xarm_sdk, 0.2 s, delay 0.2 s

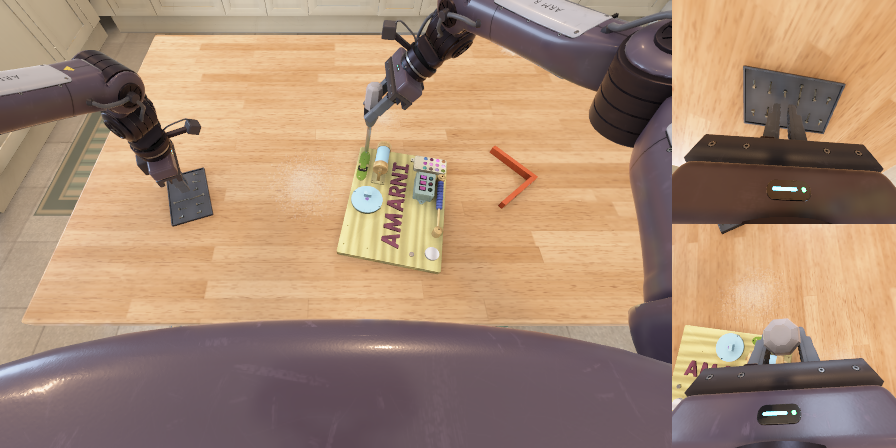R 660 -76 156, 0 59 -80, 100 0 0, 34. L 540 367 37, 0 0 -100, -91 -41 0, 10. Base. Head 0 62. Camera 122 1 632, 46 0 -89, 0 -100 0
right.set_servo_cartesian([659.8, -76.3, 155.7, -179.9, -36.4, 89.8])
right.set_gripper_position(265)
left.set_servo_cartesian([540.3, 366.5, 36.6, 180.0, 0.2, -65.8])
left.set_gripper_position(75)
base.move(0.0, 0.0, 0.0)
head.move(-0.1, 62.0)

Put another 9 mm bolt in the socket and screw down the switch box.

right.set_servo_cartesian([659.2, -77.3, 146.4, -180.1, -36.5, 89.9])
right.set_gripper_position(188)
left.set_servo_cartesian([542.5, 362.5, 28.0, 179.8, 0.1, -67.3])
left.set_gripper_position(73)
base.move(0.0, -0.1, 0.0)
head.move(0.0, 61.9)
